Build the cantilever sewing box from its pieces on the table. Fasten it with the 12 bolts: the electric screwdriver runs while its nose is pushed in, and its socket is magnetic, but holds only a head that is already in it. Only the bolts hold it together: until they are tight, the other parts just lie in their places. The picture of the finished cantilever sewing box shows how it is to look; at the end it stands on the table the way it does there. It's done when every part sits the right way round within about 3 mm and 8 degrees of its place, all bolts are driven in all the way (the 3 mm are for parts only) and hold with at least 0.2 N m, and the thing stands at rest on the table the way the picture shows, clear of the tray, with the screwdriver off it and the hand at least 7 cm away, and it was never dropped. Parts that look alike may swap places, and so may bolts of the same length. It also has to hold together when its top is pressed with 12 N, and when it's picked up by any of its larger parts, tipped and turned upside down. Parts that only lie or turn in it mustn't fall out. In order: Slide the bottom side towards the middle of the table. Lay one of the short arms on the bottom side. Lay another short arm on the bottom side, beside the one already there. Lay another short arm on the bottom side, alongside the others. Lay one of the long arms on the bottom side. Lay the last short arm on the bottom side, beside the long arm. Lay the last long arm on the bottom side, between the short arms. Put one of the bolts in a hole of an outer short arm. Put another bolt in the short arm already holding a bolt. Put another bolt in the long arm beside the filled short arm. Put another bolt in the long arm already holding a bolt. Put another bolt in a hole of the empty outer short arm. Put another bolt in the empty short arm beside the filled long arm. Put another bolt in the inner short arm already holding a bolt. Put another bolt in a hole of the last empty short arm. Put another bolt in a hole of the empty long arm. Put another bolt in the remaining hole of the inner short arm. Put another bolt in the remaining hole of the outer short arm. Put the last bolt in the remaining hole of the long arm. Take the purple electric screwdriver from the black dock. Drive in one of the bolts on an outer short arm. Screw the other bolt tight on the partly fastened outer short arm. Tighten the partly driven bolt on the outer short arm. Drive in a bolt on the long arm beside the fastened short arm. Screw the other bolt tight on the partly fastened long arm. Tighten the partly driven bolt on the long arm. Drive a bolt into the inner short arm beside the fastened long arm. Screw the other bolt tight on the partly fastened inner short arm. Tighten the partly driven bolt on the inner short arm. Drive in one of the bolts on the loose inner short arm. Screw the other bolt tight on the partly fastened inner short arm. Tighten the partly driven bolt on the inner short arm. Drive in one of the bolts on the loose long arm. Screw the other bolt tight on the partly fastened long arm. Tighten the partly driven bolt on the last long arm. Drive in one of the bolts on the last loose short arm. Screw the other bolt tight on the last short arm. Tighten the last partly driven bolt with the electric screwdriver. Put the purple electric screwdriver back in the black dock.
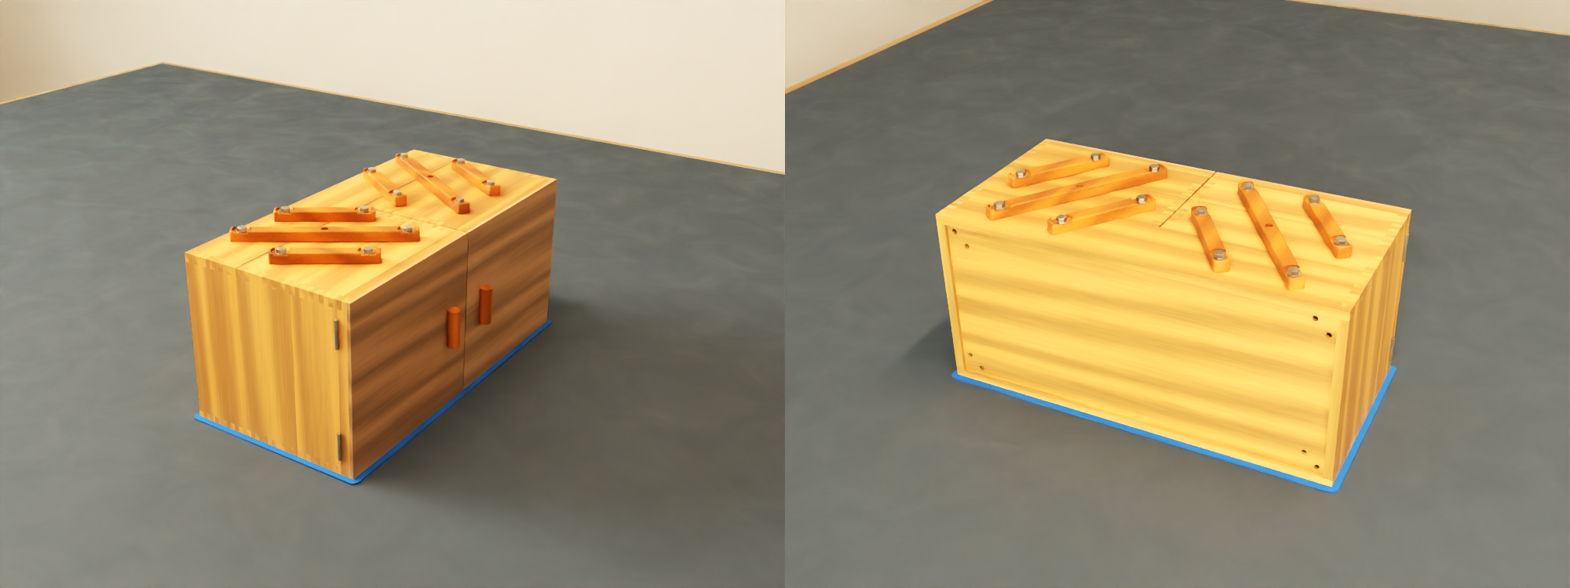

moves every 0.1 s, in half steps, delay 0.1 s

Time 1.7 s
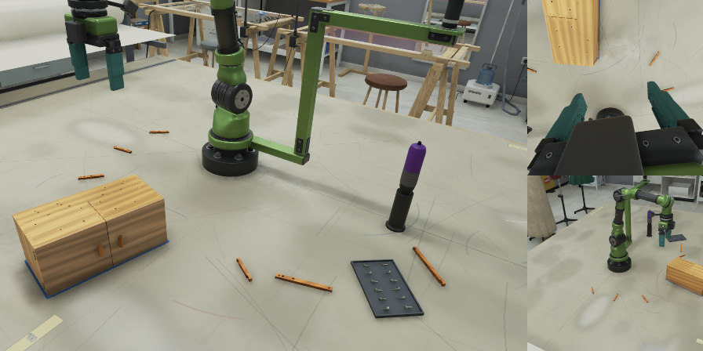C531 R422570456500600500414500551094e477517510

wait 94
R500502498500498500500
R498506494500488500500
R493512486502478498500
R487518477504464498500
R483524471504454500497
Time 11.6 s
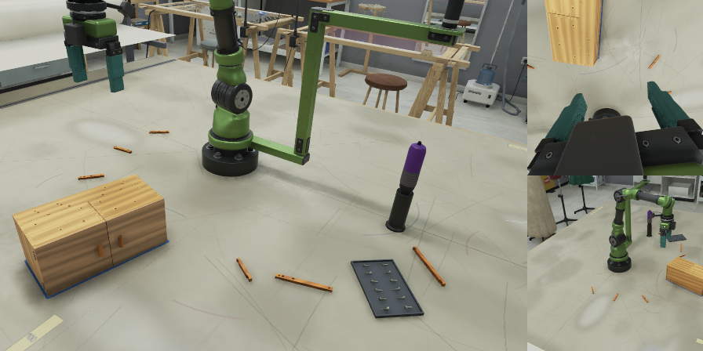C531 R421571454501600500410500544094e476517509

R480528467504448500500
R480530465506448500496
R480530465506448500500
R478528463504446500500
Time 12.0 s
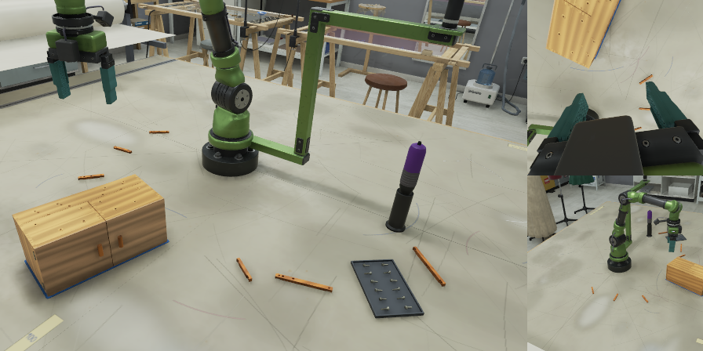C531 R417577447500600504400500509090e469520502

R476528459504446500500
R476528457504446502497
R478528457504446504500
R478526459504448504500
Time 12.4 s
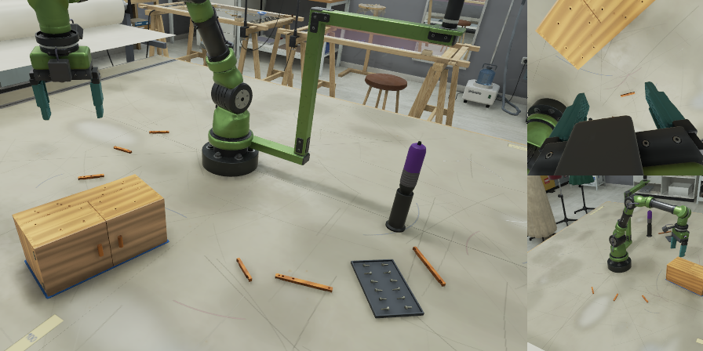C531 R412583439498600507405500469087e463524495

R480526459504448502500
R480526457504446504500
R478528455502446504500
R476530455502448504497
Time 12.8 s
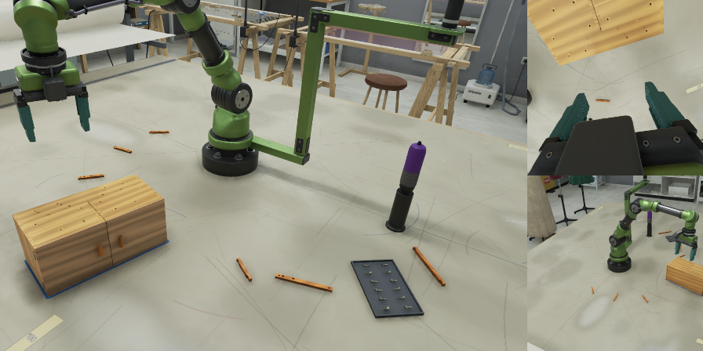C531 R408588430492599509424500435087e458529488

R478532453502448504500
R481532451502446506495
R481530449502446506505
R481528449500448506500
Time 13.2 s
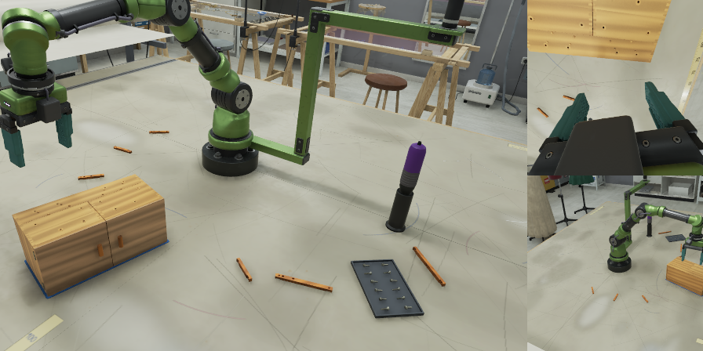C531 R403595420486599507455500411087e453535481

R481528451500448506500
R483526451500446506500
R483526451500446504500
R485526451498448504497
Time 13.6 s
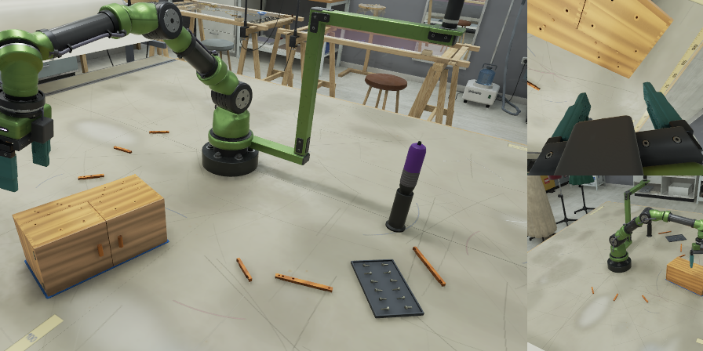C531 R399601409480598501493500400082e450541476

R487526449498448506500
R489526446498446506495
R491528446496446506500
R492528452496452504500
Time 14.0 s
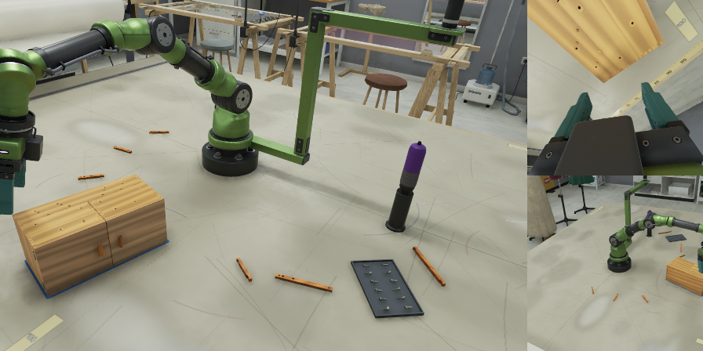C531 R397607398478597493532500405077e447548471

R494530464498464502500
R497532474498474502500e478526497
R499534480498478502500e462532510
R499536482498480502500e453540514
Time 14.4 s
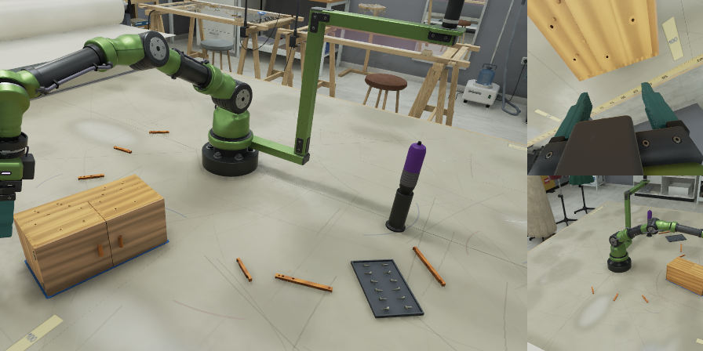C531 R396613390479597485558500418077e443555468

R501552484498484502500
R505568488498486502500
R504564494
R500546498e486520503
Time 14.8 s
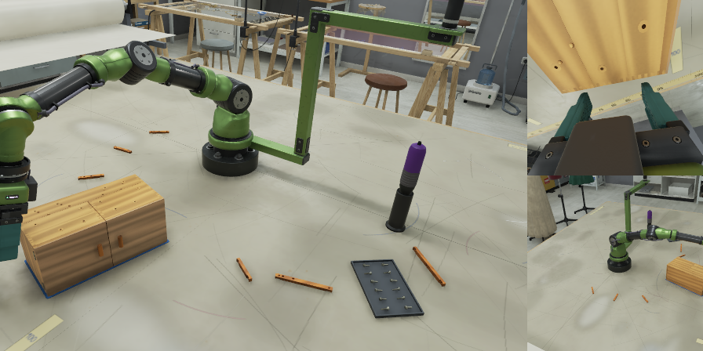C531 R396624387480596481568500427077e436562470

R498522498
R500508500
hold
hold
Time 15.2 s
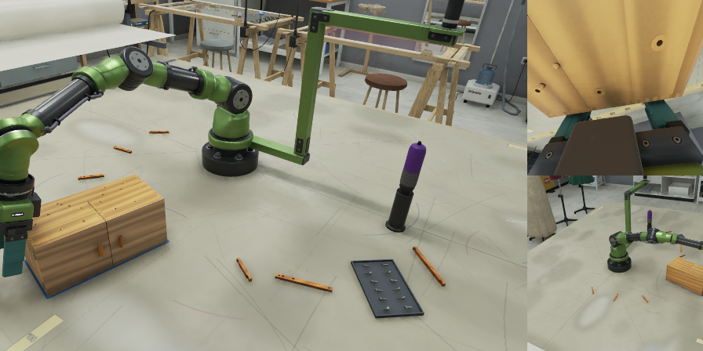C531 R396631387480596481569500427077e434565470

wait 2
R506500504
R511500511
R513500513
R513502511
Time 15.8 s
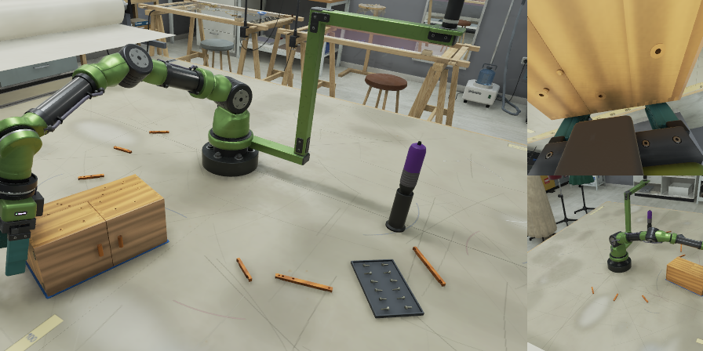C531 R397630388480596481569500427077e434563471

R512502509500500498500
R515502511
R519506513
R521508517
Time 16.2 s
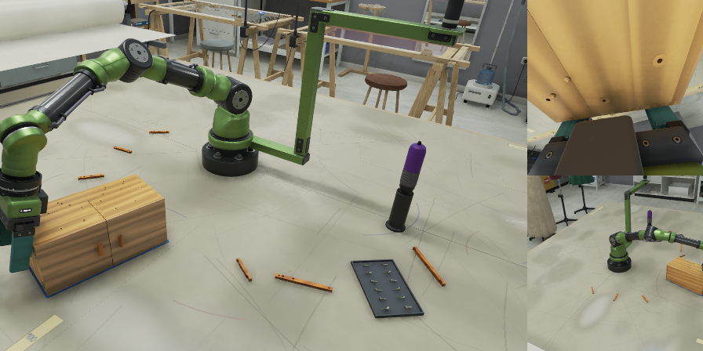C531 R398630389479596480569500428077e433561473

R513502515
R515502515
R519504521
R525502525
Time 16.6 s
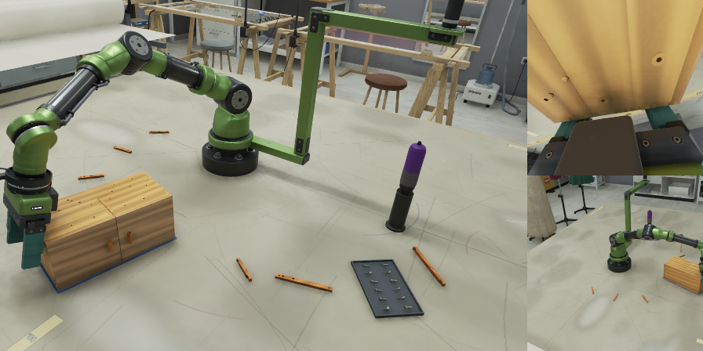C531 R401631392480596481569499427077e433558476

R527502527
R529502525
R527502527
R527504527
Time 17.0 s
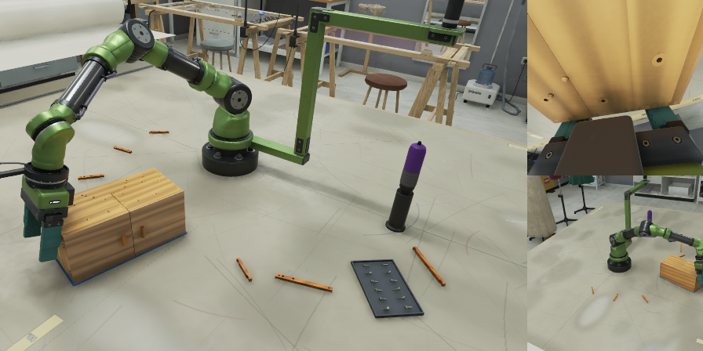C531 R407631397480596480569499427077e433552481

R525502525
R525500523
R517500515
R506500508
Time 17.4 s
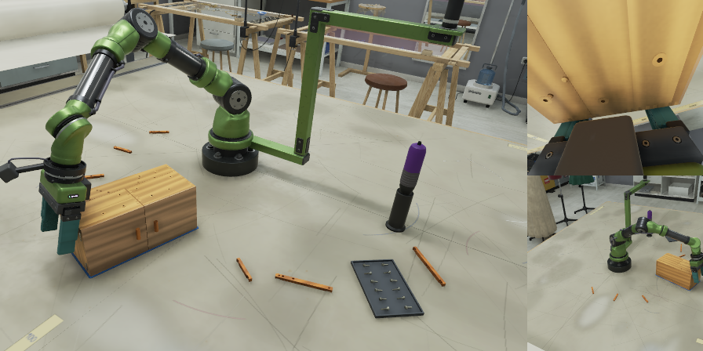C531 R412631403481596481569499427077e435547485

hold
hold
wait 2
R498500496
R492498490
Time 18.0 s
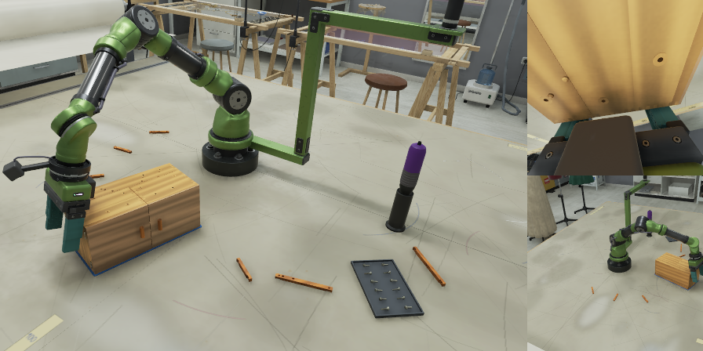C531 R413631404481596481569499427077e435546486

R487484489
R490458491e502496502
R496434494
R498416498
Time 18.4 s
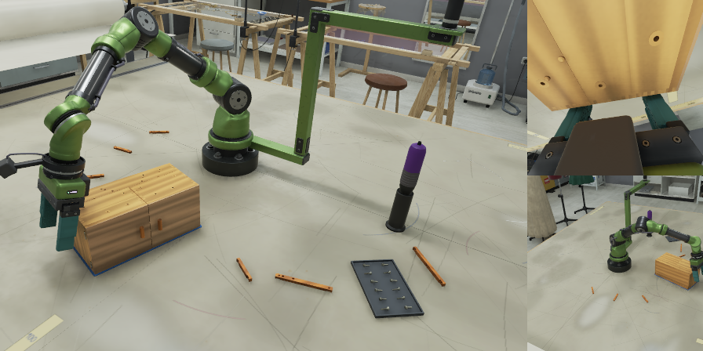C531 R412627402480596481569499427077e435547485

R500418500
R502436500
R502462500
R502484500
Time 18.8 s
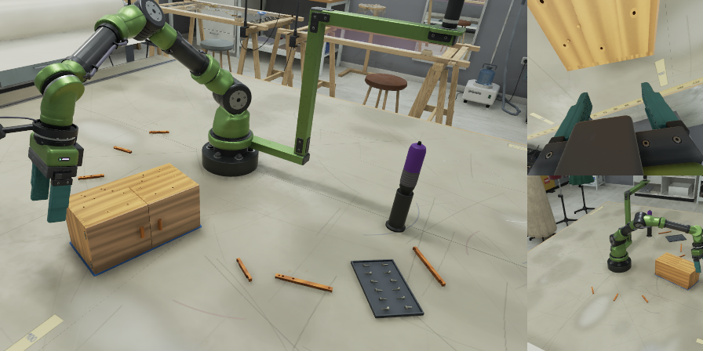C531 R412611402480596481569499428077e439541487

hold
hold
hold
hold
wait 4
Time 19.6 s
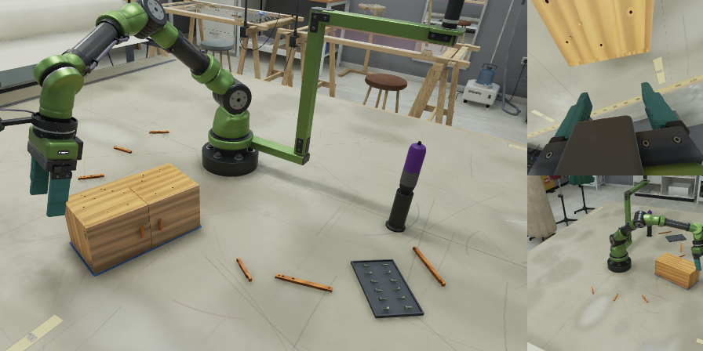C531 R412609402480596481569499427077e439541487

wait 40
R500494500500502500500
R498480504500504500500
R499470510502512500500
R497470524502530498500
R500478536504546494504
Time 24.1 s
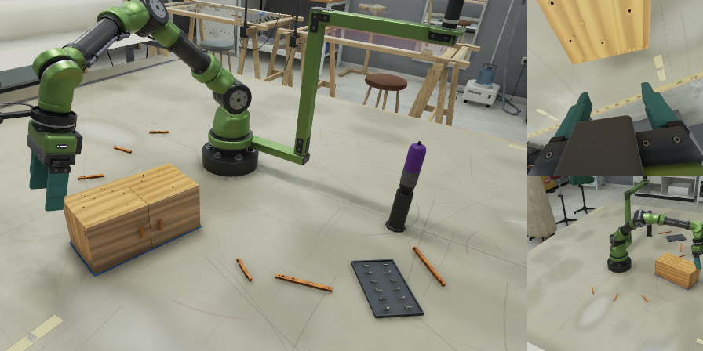C531 R412606403480596482566500425077e441539488

R500492544504554494500e511486511
R502502544504556494500
R500506544502558492500
R500506542502558492500
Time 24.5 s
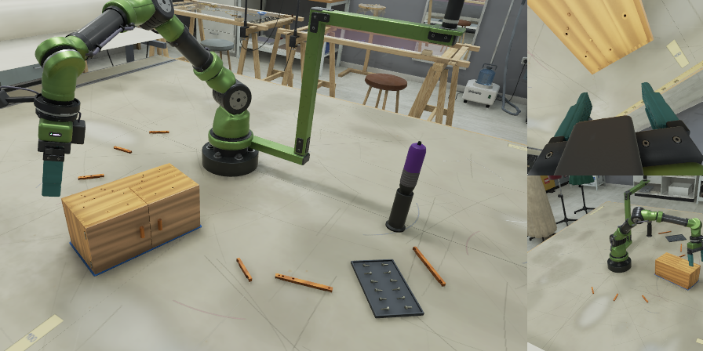C531 R412603411479597492534499406081e443536490

R498508544502556492500
R502508544502556492500
R500508544502558494500
R504506544500558494504
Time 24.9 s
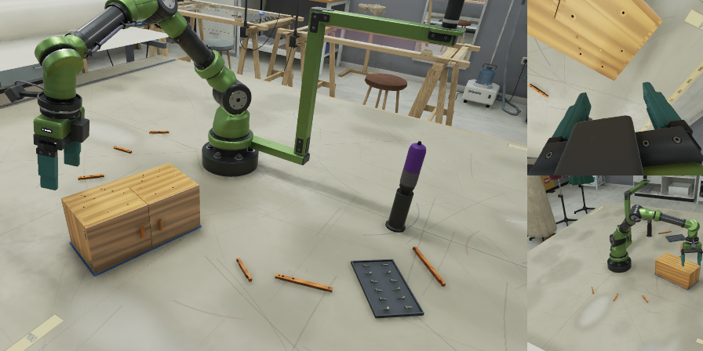C531 R411605420483599501492499400081e445534492

R502506544498556492500
R504508544498556492500e501488526
R504508544498556494500
R504508542496558494500
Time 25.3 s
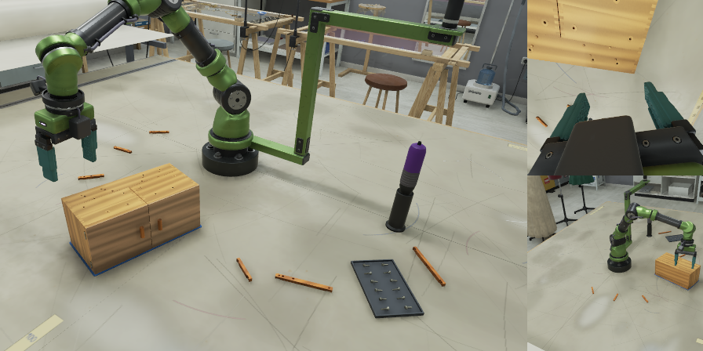C531 R412606430490599505451500413085e446531497

R502508542496558494500
R498510542496556494500
R500508542494556496500
R502506542494556496504
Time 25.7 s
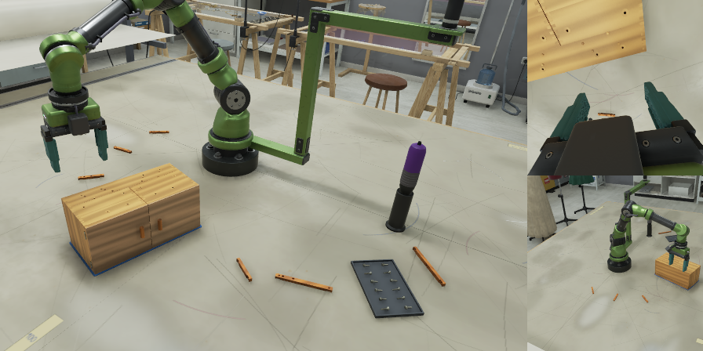C531 R413608439496600505419500441085e449528502

R500508544494556496500
R498510544494556498500
R498510544494554498500
R496510546494554498500
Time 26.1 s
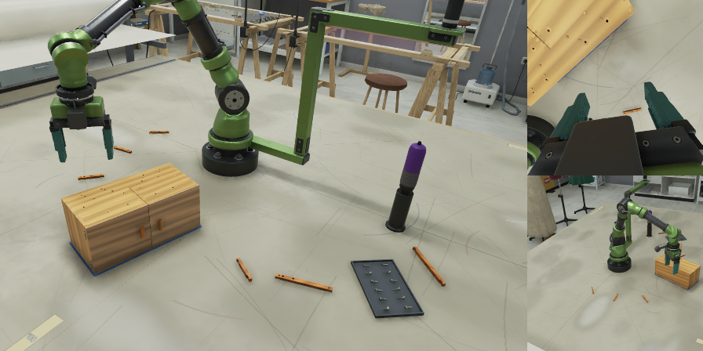C531 R413610448500600501402500479089e454524507

R494510546492554500500
R494512546492554500500
R494514546494554500500
R492514548494554502504
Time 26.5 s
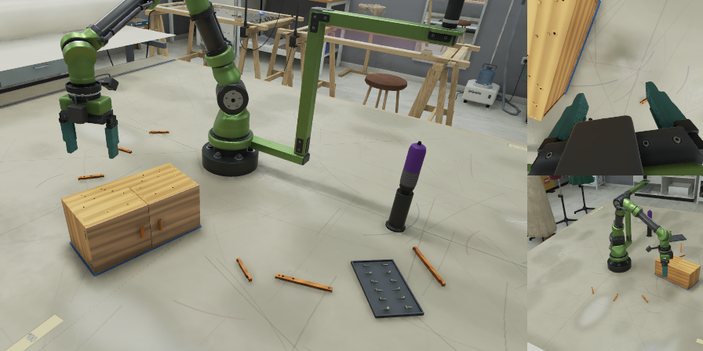C531 R412612458499600495402500519089e460521512

R493514550494554504500
R491514553494552502503
R489514555496552502500
R489514555496552504500
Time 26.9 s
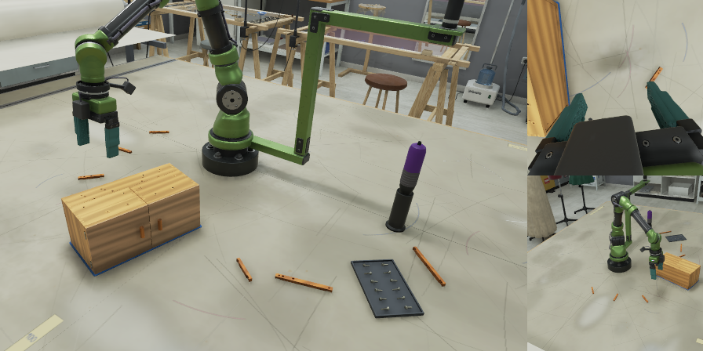C531 R410615469495599492417500556093e466519515

R487514557496550506500
R485514557496548504500
R487514557496548504500
R489514553498544504500
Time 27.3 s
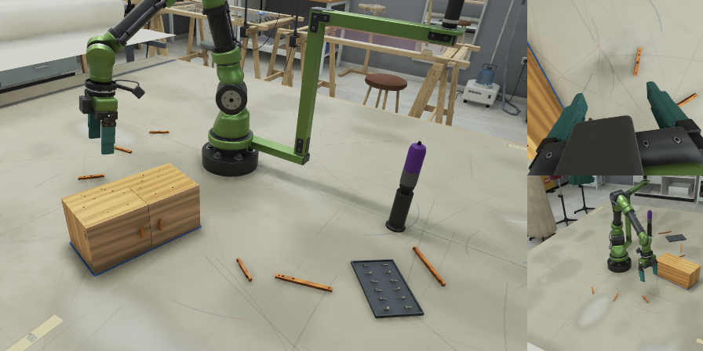C531 R407618481488599492444500583092e470517516

R490512541500532504500
R493508526500522504500
R497504512
hold
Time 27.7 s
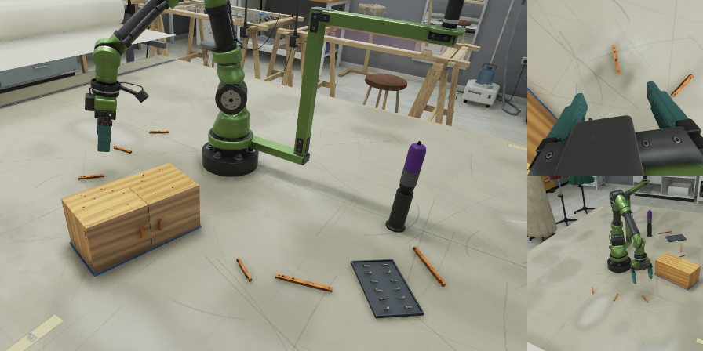C531 R405621489484598494467500594092e471517517

R500500500
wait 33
R500500500500500500482
R496508498
R490518497498500502460e486504491
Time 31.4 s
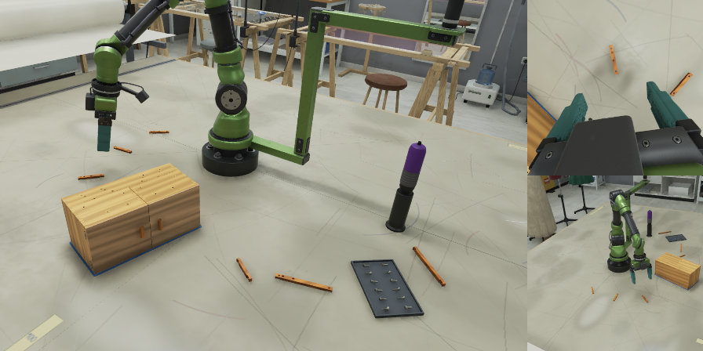C531 R405621490483598494467500595092e471517517

R482536495496498506460
R472552491497496510460
R468566492497496510460
R472570491498498508468
